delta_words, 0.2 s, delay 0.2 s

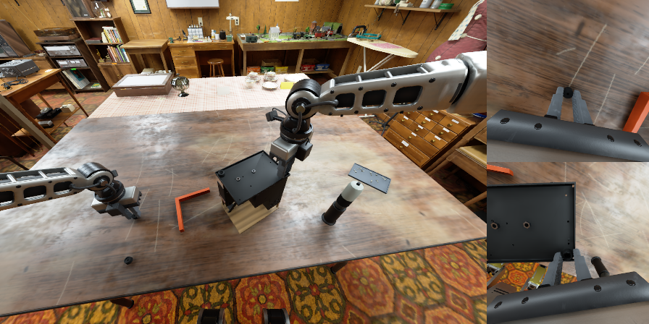R 117 350 306, 0 100 0, 71 0 71, 22. L -387 538 264, 0 100 -1, 97 1 26, 19. Base. Head 0 46. Camera 559, 0 72 70, 100 0 0

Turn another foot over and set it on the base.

R up 9 open 10 L right 5 up 38 ccw 1 tipright 3 close 6 B500500500
